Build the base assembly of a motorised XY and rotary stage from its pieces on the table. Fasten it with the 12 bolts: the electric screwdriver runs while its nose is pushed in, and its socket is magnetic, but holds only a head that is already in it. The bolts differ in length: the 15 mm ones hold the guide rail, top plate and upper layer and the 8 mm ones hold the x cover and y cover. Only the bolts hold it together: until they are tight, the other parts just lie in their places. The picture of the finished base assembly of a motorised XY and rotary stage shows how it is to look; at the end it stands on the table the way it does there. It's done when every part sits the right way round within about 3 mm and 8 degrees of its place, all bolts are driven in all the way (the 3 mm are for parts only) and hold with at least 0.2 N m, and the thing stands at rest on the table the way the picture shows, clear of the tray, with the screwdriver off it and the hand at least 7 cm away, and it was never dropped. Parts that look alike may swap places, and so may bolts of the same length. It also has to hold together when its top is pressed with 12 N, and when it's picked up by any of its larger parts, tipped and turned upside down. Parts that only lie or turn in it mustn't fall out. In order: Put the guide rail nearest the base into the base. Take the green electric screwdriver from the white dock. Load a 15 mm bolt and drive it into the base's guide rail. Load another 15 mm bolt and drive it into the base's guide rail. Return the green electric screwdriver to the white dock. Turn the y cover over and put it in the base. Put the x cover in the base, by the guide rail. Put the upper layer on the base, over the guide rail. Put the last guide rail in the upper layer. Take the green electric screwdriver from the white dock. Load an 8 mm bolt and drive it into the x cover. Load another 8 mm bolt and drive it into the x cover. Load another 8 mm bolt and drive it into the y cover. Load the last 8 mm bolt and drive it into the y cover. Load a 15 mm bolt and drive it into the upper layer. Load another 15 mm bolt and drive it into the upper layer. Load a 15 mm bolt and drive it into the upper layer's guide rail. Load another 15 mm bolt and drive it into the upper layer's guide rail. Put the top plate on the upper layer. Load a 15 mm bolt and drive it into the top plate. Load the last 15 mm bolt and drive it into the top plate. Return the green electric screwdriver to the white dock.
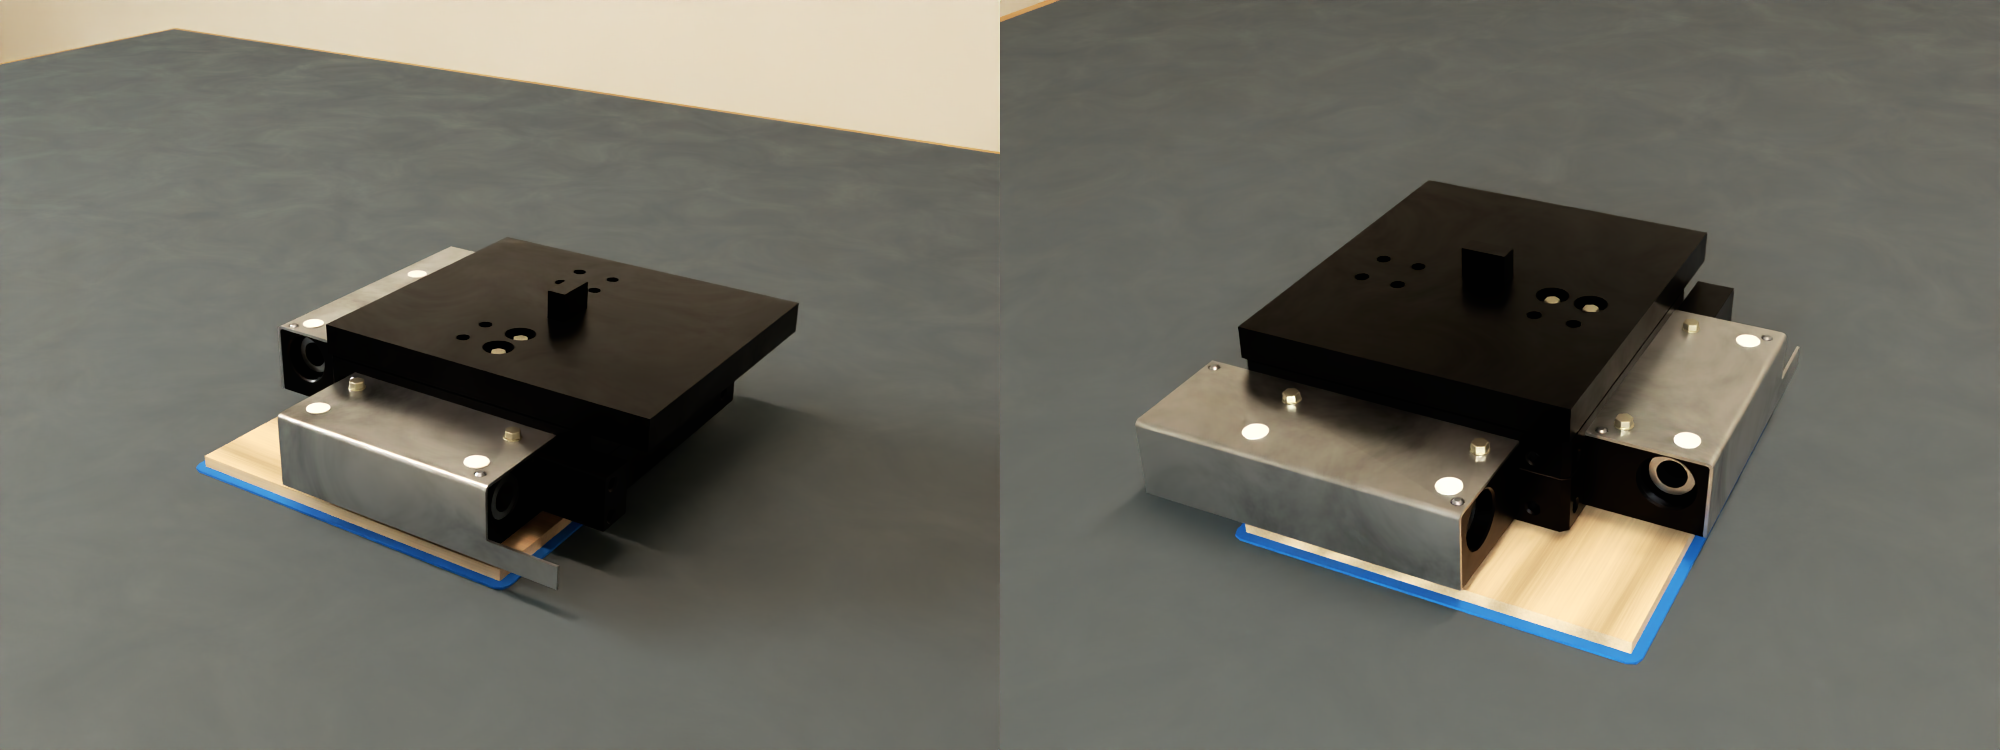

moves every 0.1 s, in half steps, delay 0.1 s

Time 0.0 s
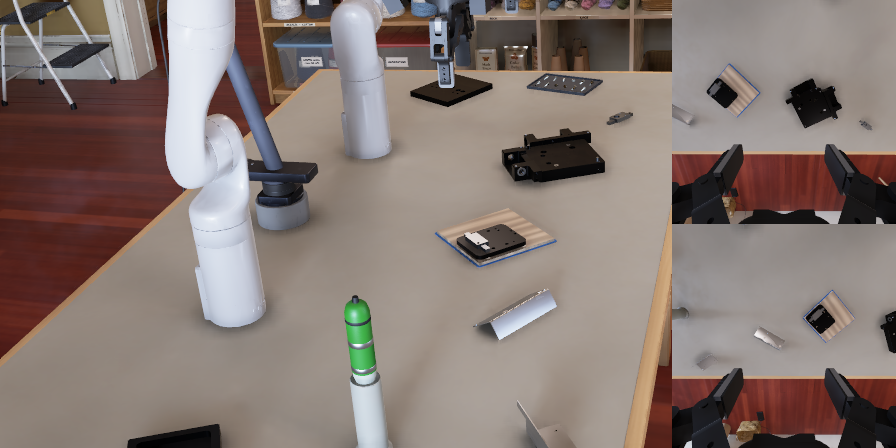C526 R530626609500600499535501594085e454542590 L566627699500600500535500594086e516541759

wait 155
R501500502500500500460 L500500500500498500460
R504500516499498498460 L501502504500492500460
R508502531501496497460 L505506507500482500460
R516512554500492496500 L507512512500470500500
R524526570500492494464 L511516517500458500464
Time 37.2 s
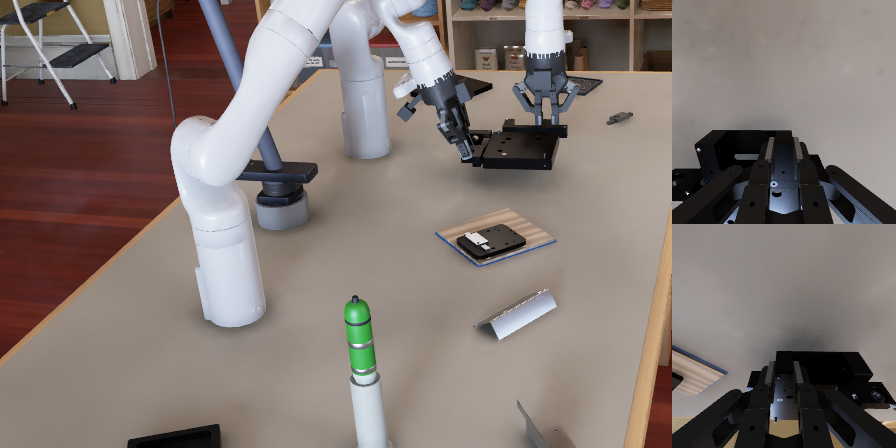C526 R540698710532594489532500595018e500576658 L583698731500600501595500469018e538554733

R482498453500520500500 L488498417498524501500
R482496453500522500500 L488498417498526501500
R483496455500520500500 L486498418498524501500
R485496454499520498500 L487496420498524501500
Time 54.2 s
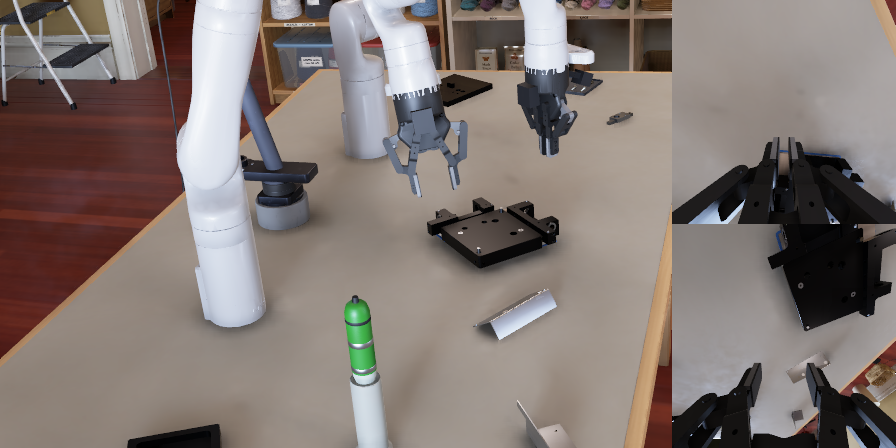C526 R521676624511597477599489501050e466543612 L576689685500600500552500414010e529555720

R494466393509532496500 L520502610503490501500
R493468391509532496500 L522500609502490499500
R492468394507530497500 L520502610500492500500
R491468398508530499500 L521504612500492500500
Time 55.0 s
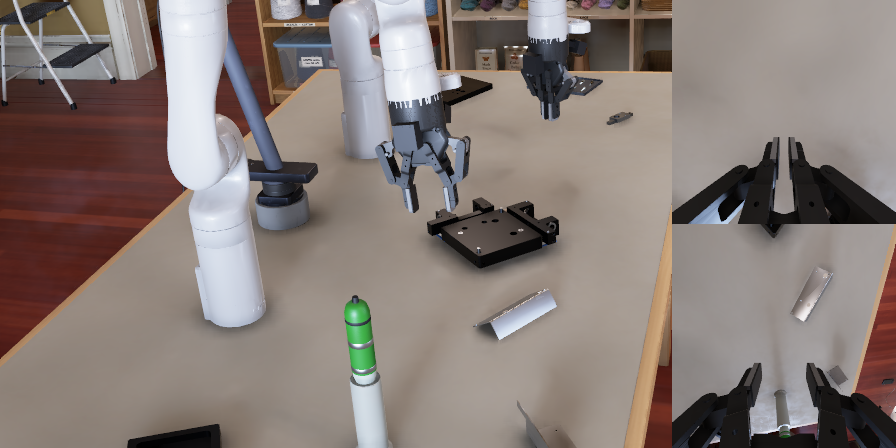C526 R516661578506599486588488454050e446539604 L585690733500600499563500422010e536550743

R459466402508532499500 L521508612502492499500
R459468404506532500500 L523506611500492500500
R459470404506532500500 L526504612500490500500
R459472404507532502500 L525504610500490500500
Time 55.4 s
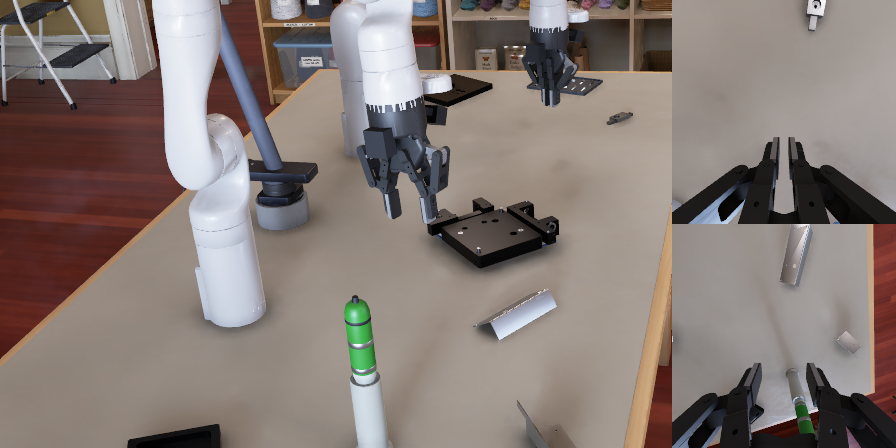C526 R508655560505599491576490436050e444539603 L589692754500600500566500425010e540550751

R459472402507532502500 L523504611500492500500
R459470404507532502500 L522502614500492500500
R459470404507532502500 L520502614500490500500
R460474402507532502500 L521502612502490499500
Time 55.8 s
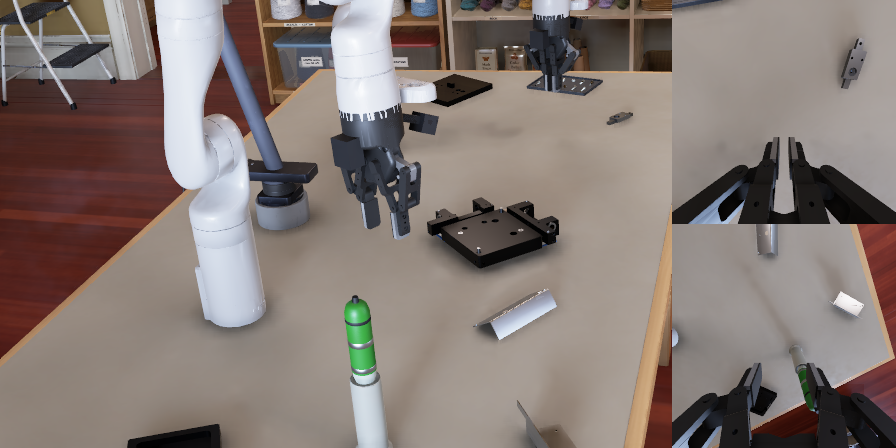C526 R499648538503600496557495418050e449540596 L594693780500600500572500430010e547553764

R466484406505530502500 L519504611502492499500
R471502417505526502500 L520504608500492500500
R480518435505522502500 L520508608500490500500
R488532457503514503500 L517518601500492500500
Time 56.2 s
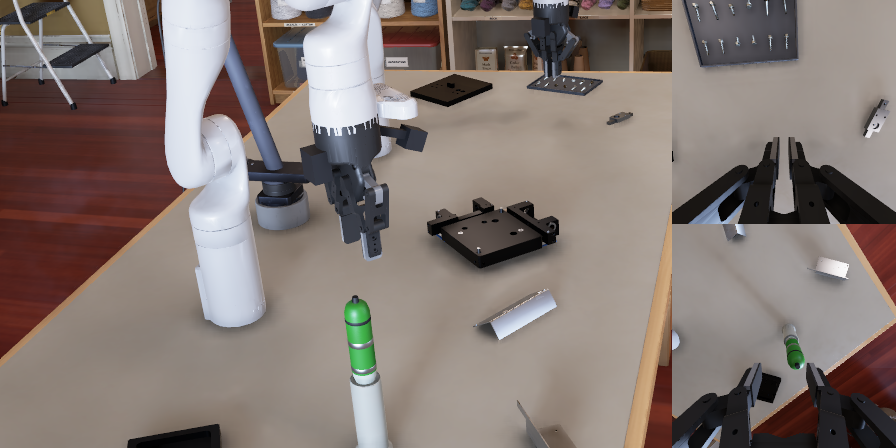C526 R493645522501600499542499409050e454542588 L598693800500600500575500434010e551556772

R496532478501506502500 L514530589500492500500
R499528492 L513538568500494500500
R499518498 L513540544501496497500
R503512503 L507534525
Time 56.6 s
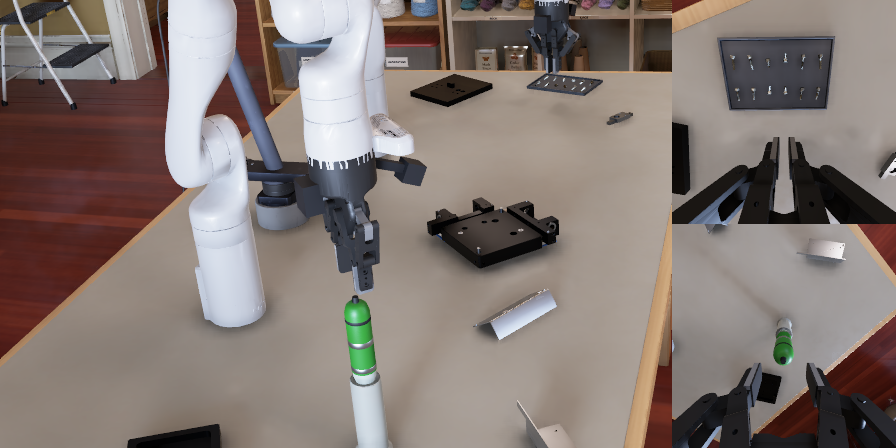C526 R491651515500600501535501406050e458545581 L601700820500600500579500439010e559564785

L504522509500498500500
L503510501
L501504502
hold
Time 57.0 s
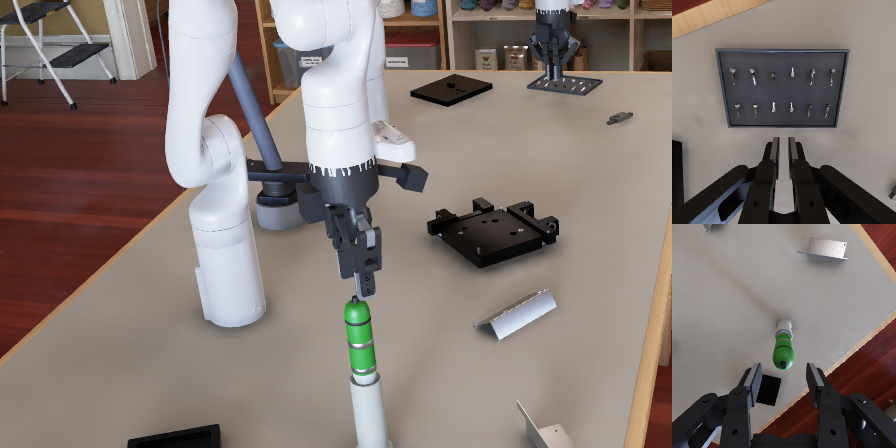C526 R491652516500600501535501406050e458545581 L602704822500600500580500440010e561566787

hold
hold
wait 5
R500502500500502500500
R498506501
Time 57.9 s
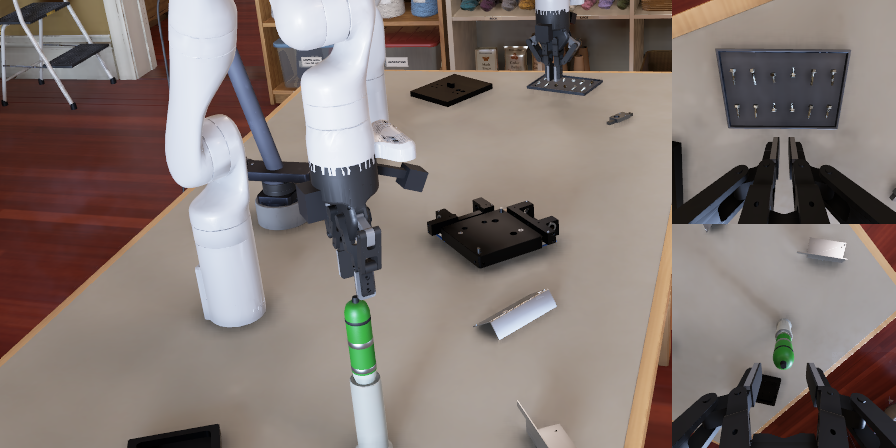C526 R491652516500600501535501406050e458545581 L602704822500600500580500440010e561566787

R498514501
R495526498
R493536498
R494542500501500502500
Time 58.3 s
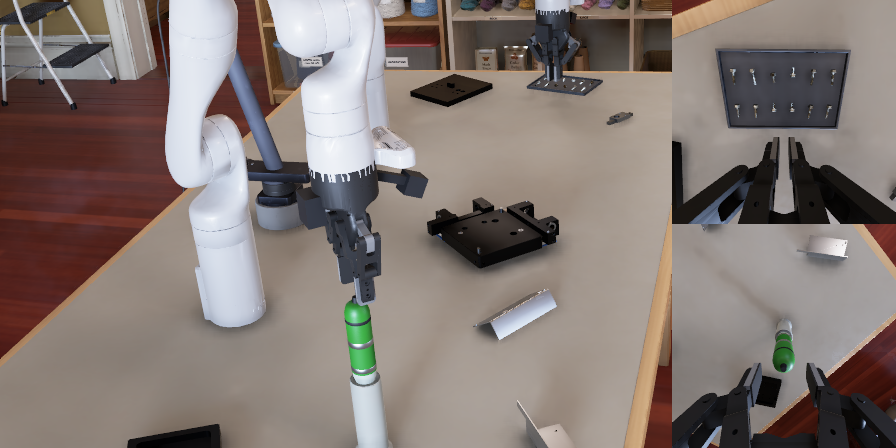C526 R490656515500600501534501406050e459545580 L602704822500600500580500440010e561566787

R498542501
R500544500
R499538498
R497538499
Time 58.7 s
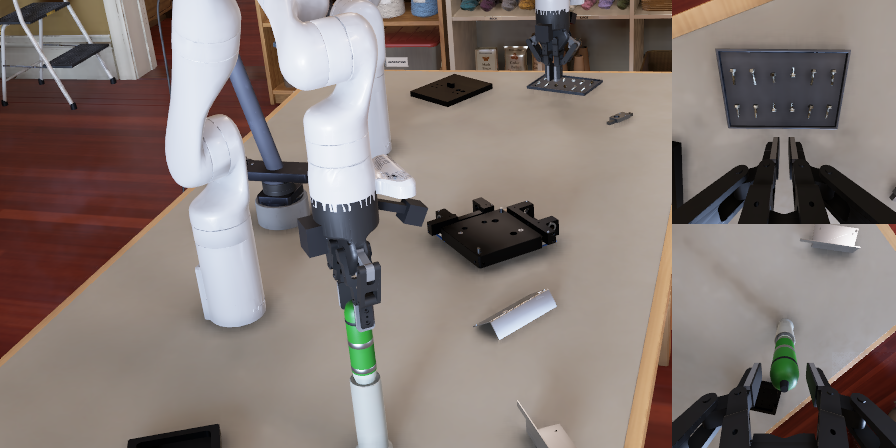C526 R490664515499600501534501406050e461547577 L602704822500600500580500440010e561566787

R500530500
R501520502
hold
hold
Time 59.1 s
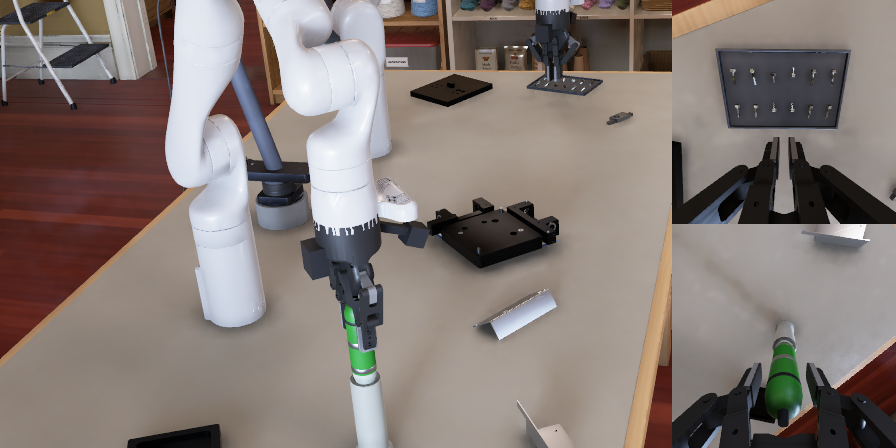C526 R490670515499600501535501406050e462548575 L602704822500600500580500440010e561566787

hold
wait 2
R500500500498500501460
R500500500498500501460
R500500500500500500460
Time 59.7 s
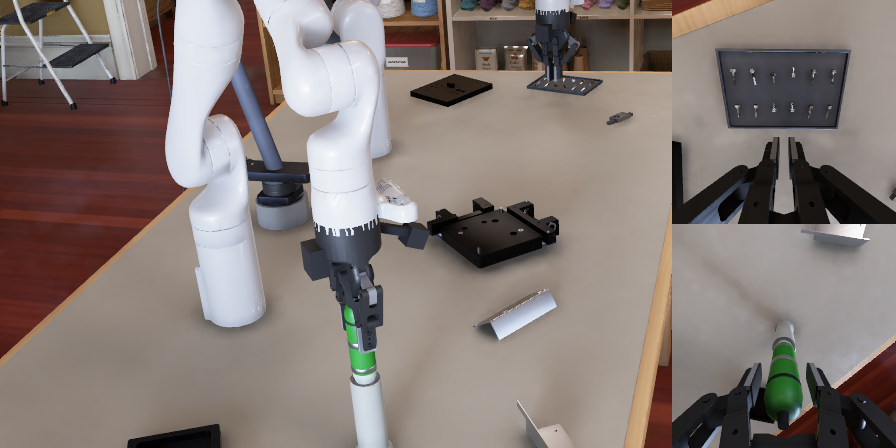C526 R490671515499600500535501406050e462548575 L602704822500600500580500440010e561566787

R500500500500500500460
R500500500500500500469
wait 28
L501496502
L503490507496498501500
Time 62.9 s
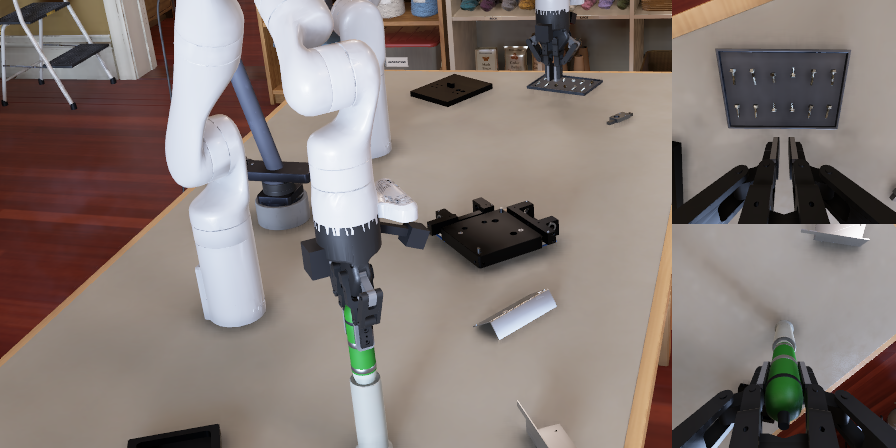C526 R490670515499600500534501406031e462548575 L602704822500600500580500440010e561566787

L504484516493496503500
L505484530486494508500e499518558
L507488542479492512500e502538589
L509492557476490516500e508556606
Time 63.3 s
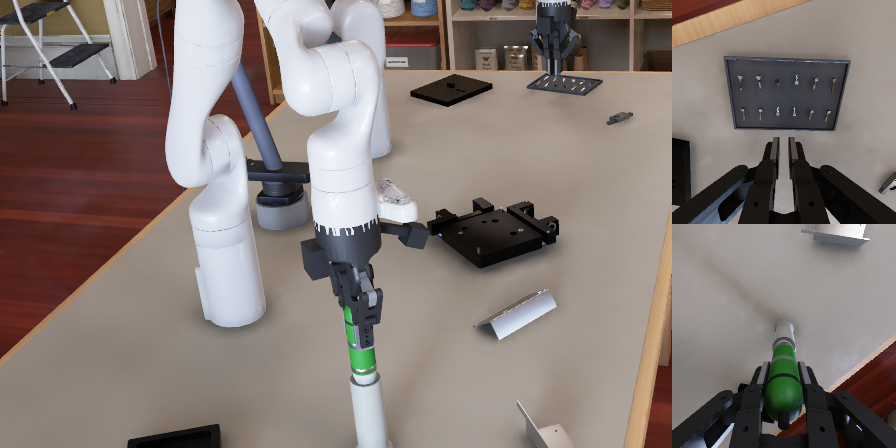C526 R490670515499600500535501406031e462548575 L603701826496600493582499442010e561568792

L509498557474490516500e513572606
L508506555476490516500e515582601
L507514547480490514500
L506524532485492510500
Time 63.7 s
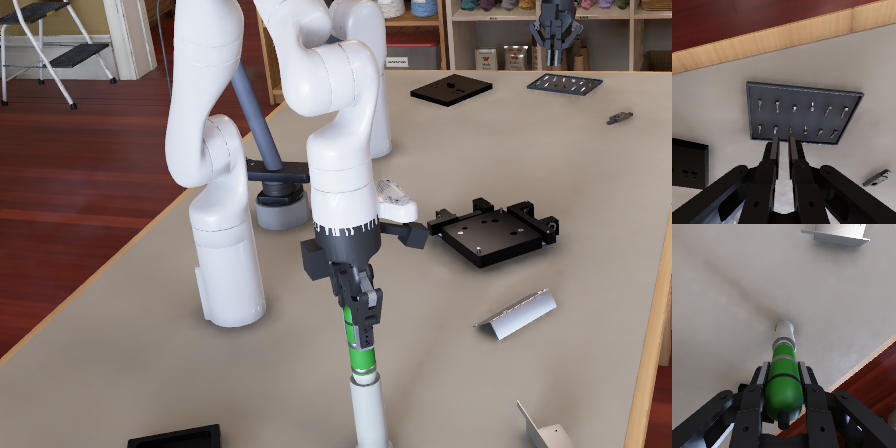C526 R490670515499600500535501406031e462548575 L605701838486596474586499449010e564585815

L504530516491496505500
R500500500 L501530508
L502524499498500501500
L501518502
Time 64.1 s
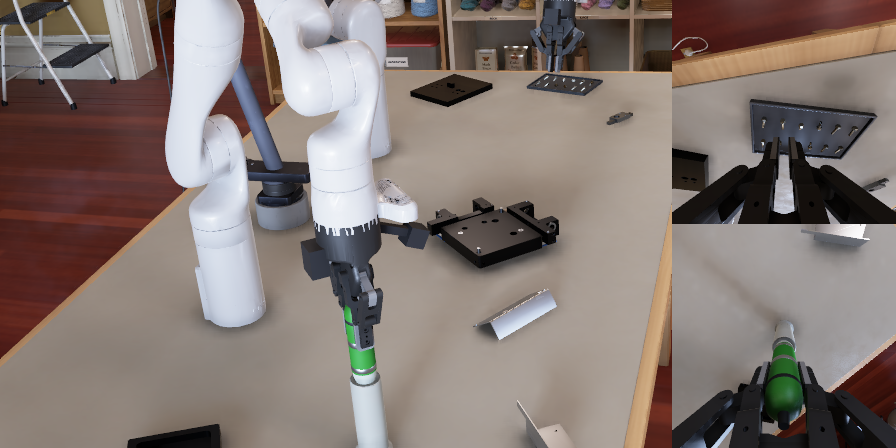C526 R490670515499600500535501406031e462548575 L605706840484594470587500451010e566591820

Re505500502 L500510500
L500504500
L500500500
hold
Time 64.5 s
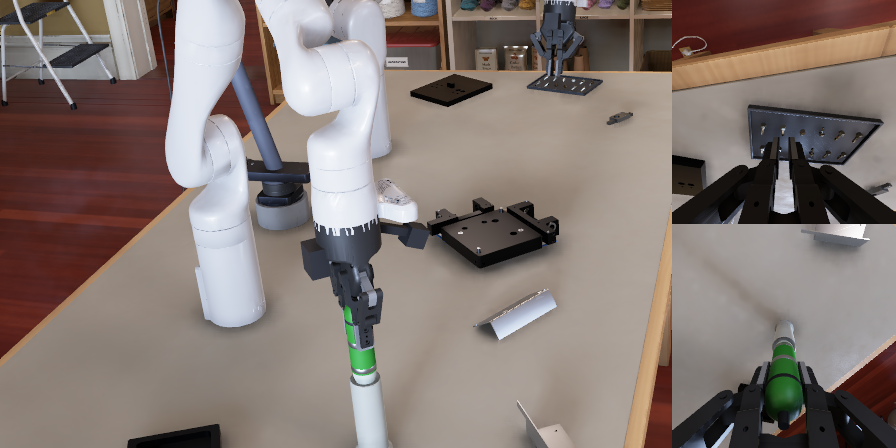C526 R490670515499600500535501406031e463548575 L605708841484594470587500451010e567593820

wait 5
L498504501
L498508501
L498510501
L498508501
L501506502
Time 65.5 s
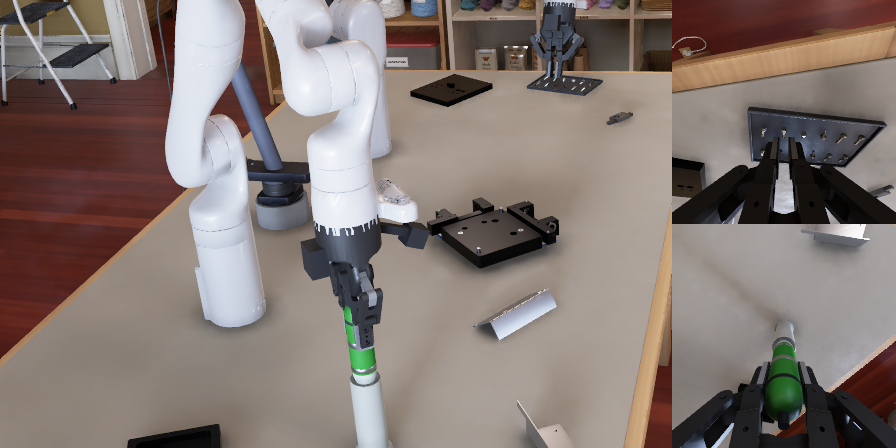C526 R490670515499600500535501406031e463548575 L605709841484594470587500451010e567594821

L500506500
L500506500
L500504500
hold
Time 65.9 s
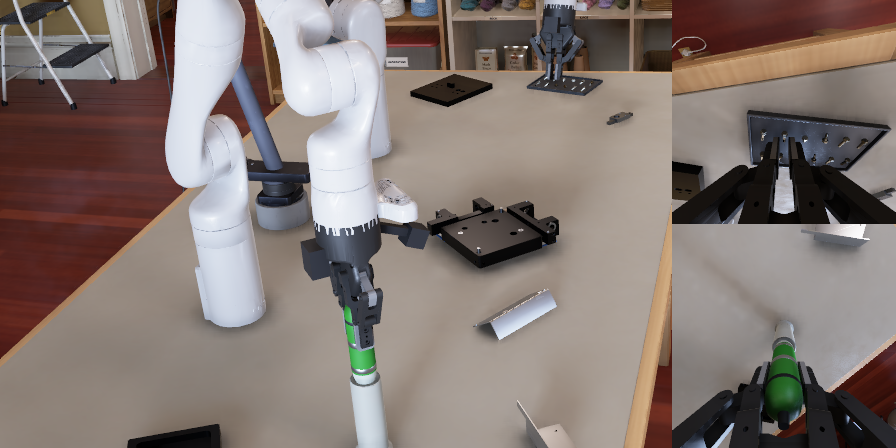C526 R490670515499600500535501406031e463548575 L605710841484594470587499451010e567594821

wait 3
L500502500500500500497
L500502500500500500495
hold
L499496498
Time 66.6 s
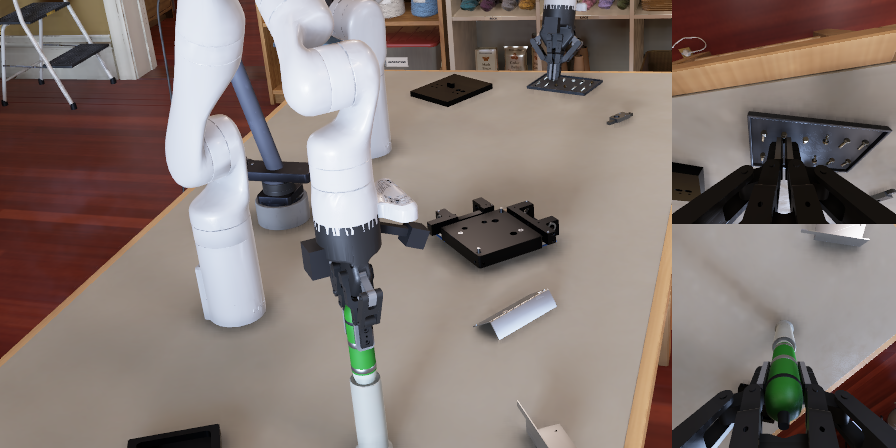C526 R490670515499600500535501406031e463548575 L605711841484594470587500451002e567594821

L499502498
hold
hold
hold
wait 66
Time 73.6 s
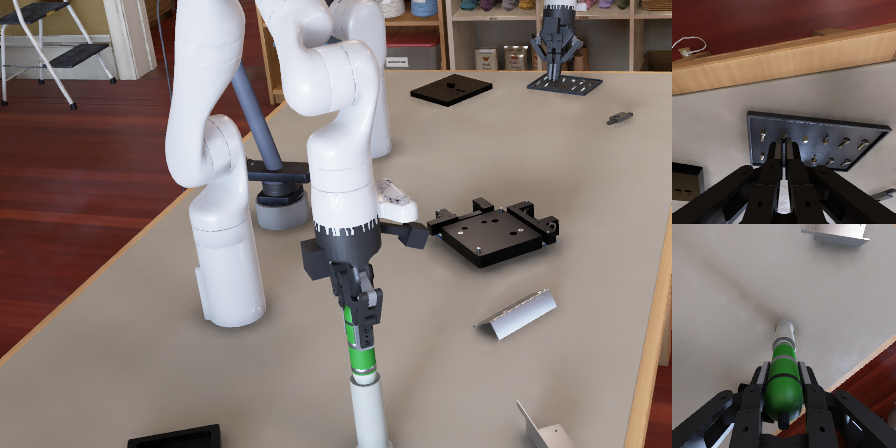C526 R490670515499600500535501406031e463548575 L605711841484594470587500451003e567594821

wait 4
L500500500
R500496500 L500496500
R500484500 L500486500
R500470500 L500472500500502500500
R500452500 L498458494499506498500
R500442500 L494452485497512499500
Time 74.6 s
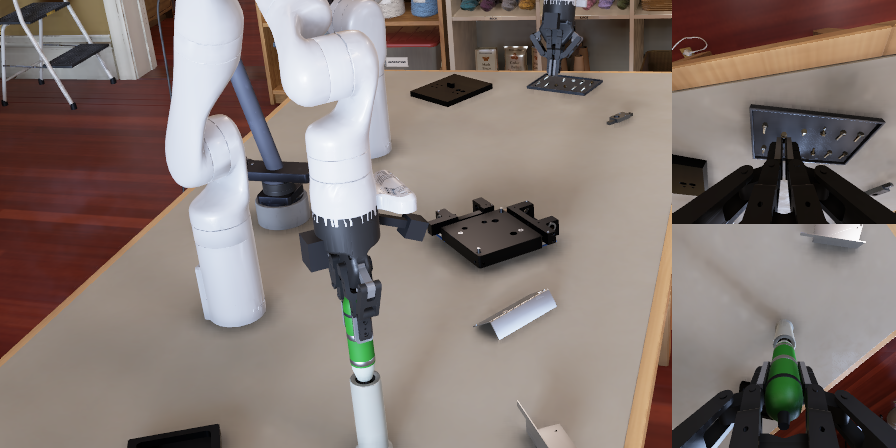C526 R489667515499600500534501406031e462547577 L605707841483594470587499450003e567593820

R502434499 L487454466492524497500
R502436499 L480458452488534496500
R500438500 L470468439483542494500
R500438500 L469480429482548492500
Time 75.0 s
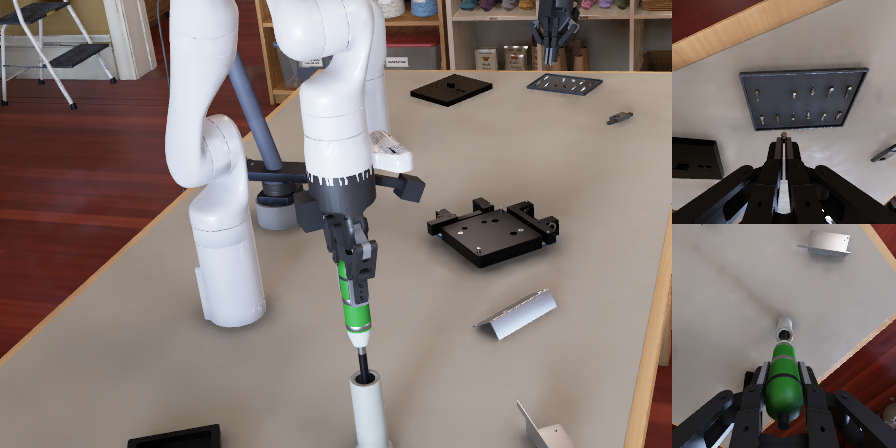C526 R489652515499600500535501406031e458545582 L601697831480592467573492432003e562584817

R501438502 L465492424479550491500
R504440509 L466498421479550491500
R509440524500504500500 L464500422479550491500
R515442539500508500500 L467500418477550490500
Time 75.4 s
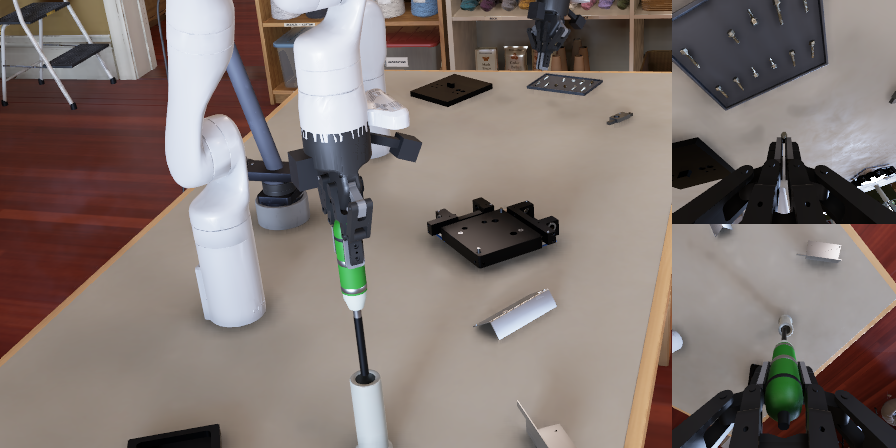C526 R490641517499600500534501406031e456544584 L595696817474589463547478414003e560580815

R522456564500514500500 L467498418474548488500e484488504
R526470586500518500500 L465498419474548488500
R529486605500518500500 L465498419476546488500
R528494607500518500500 L465500419473546487500
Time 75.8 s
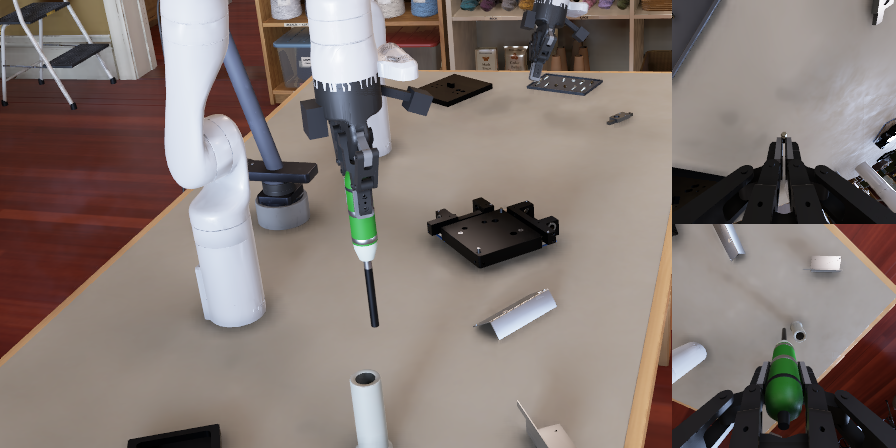C526 R495633531499600500524500403031e451541593 L588696800467585458512460409003e557577814

R528500607502518499500 L466500423473544487500
R527502605502518499500 L468502427473542487500
R524504602502516499500 L470502426473540487500
R523504600500516500500 L470502426473538487500
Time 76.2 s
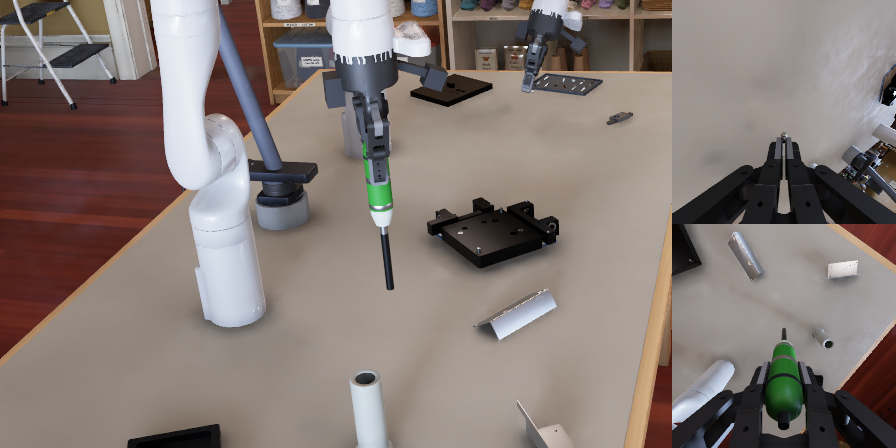C526 R500634553499600500511500401031e443539603 L581696784462580454480445419003e556576814

R523504600500516500500 L470500426473538485500
R525504600500516500500 L470498428473538485500
R525504600502518499500 L469500430473536485500
R526504597502518499500 L469500430471536485500
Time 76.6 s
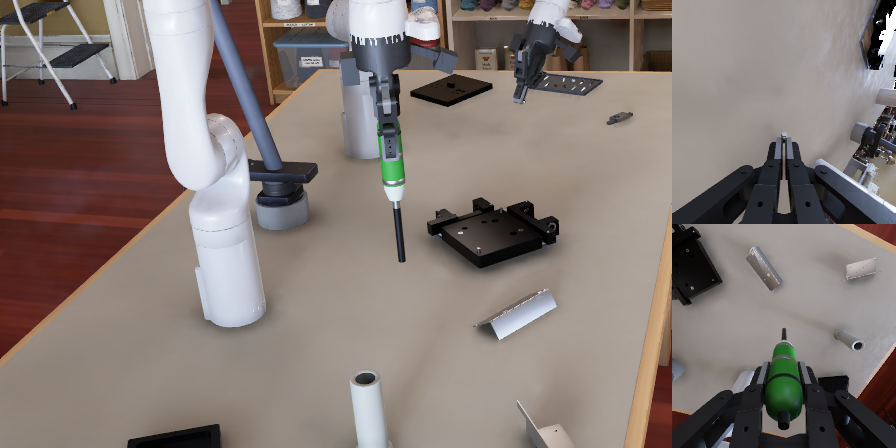C526 R505635574499600500499500400031e437539608 L574696769457576451453435441003e557577815

R526504597502516499500 L470502432471534485500
R526502597500516500500 L470500432470534484500e507524519
R526506597500516500500 L467498431470534484500
R526506597500516500500 L467498431470532484500
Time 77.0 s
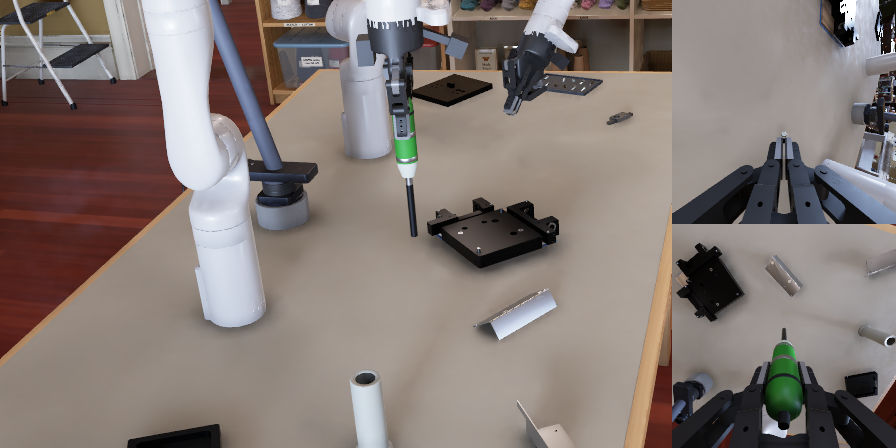C526 R510636594499600500486500401031e436539608 L568696754452570447434432469003e559581818

R527506594502516499500 L467500431469532482500
R528504596502516499500 L469502430468532482500
R528504596502518499500e534502504 L471502430468532482500
R528504601500518500500 L472502427467532481500
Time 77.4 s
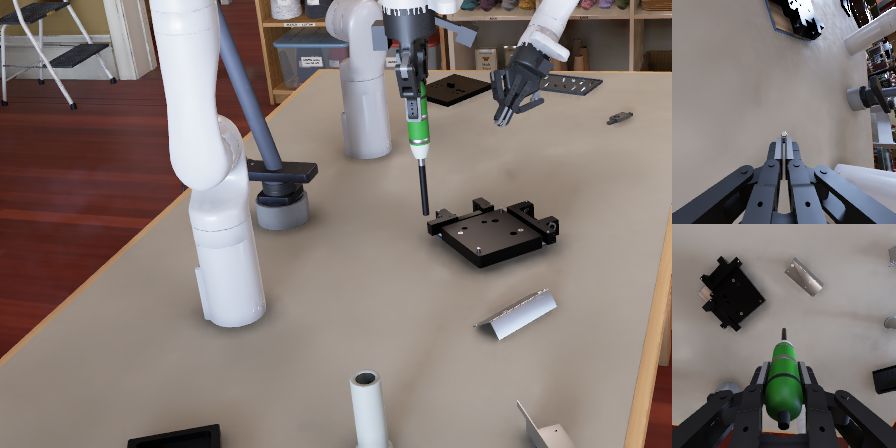C526 R516638614499600500475500403031e440539607 L561697740447564444422438502003e562586820

R529506609500520500500e545504522 L468500422464532479500
R528506620500520500500 L468500420462532478500
R529504615500520500500 L466500421462532478500
R531502616502518499500 L464502422461530476500
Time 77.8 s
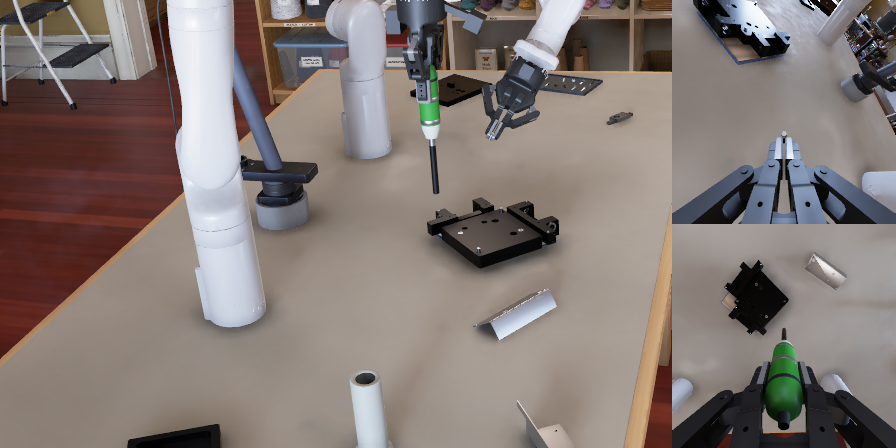C526 R523639639499600500460500408031e452540612 L554697721443557441418458539003e571600821

R531504610502518499500 L459504421459530477500
R529504611502520499500 L459510426459528477500
R529504611500520500500 L462522440462526478500
R532504612499518498500 L468534456467522480500
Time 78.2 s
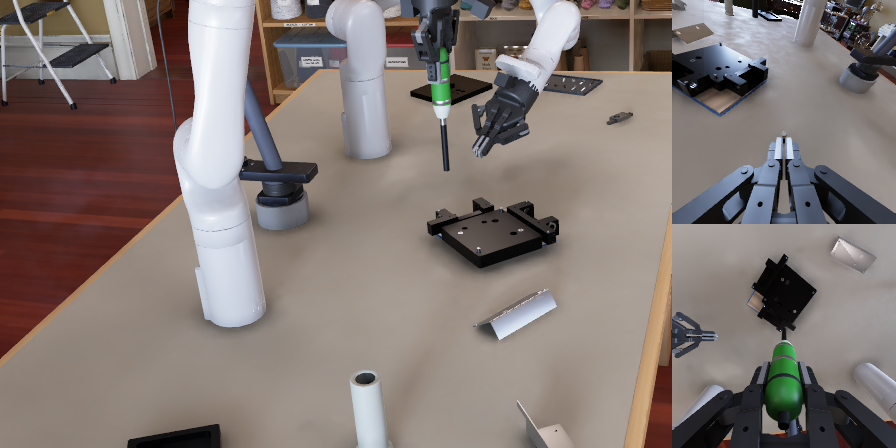C526 R529640662499600500447500415031e465543621 L545699706439550439425486564003e579616819

R532508612499518498500 L479540472475516486500
R532510612502518499500 L487540483486508490500
R530514608502518499500 L495532493494504496500
R527522599500518500500 L497522499
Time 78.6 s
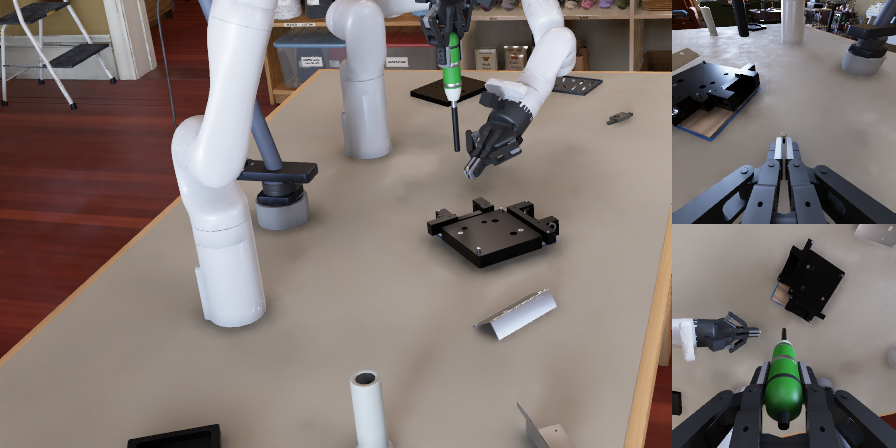C526 R535641683500600500438500422031e474548631 L542706702437547438430500571003e582627819

R521534582500516500500
R515542563502512499500 L500504500
R508544538502508499500
R503542518502504499500
